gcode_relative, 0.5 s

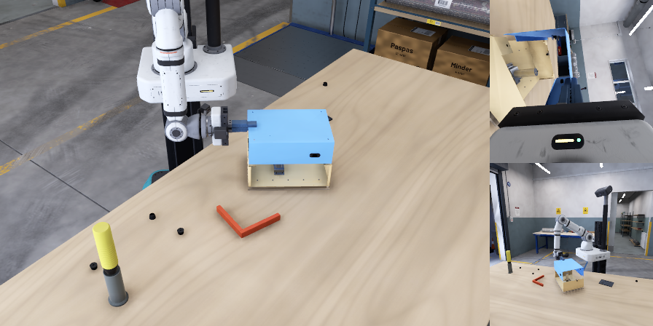R 479 245 182, 6 100 1, 3 -1 100, 1. Base. Camera 1716 123 978, -80 6 -60, 8 100 0

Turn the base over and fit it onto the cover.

G91 G1 X3.2 Y1.3 Z-10.5 A0.5 B1.4 C0.1 S0.0
